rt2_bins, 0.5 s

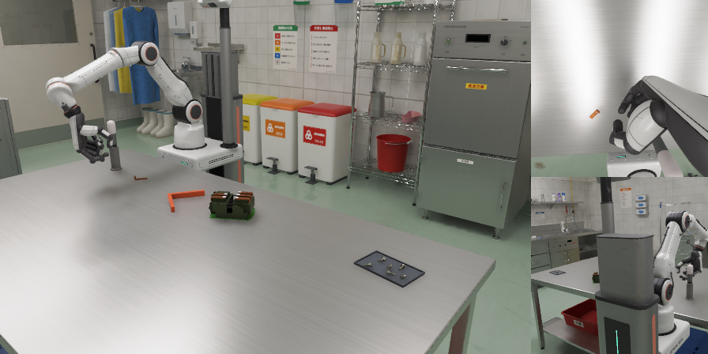R 555 115 115, -70 54 -47, 35 -33 -88, 6, tips 25 47 155, 25 87 156, 8 62 105, -14 57 94, -30 55 85. Base. Camera 1454 1709 598, -71 -62 -33, -65 76 -1

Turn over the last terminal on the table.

0 114 150 116 64 175 51 243 128 128 128 128 128 128 128 128 128 128 128 128 128 128 128 128 128 128
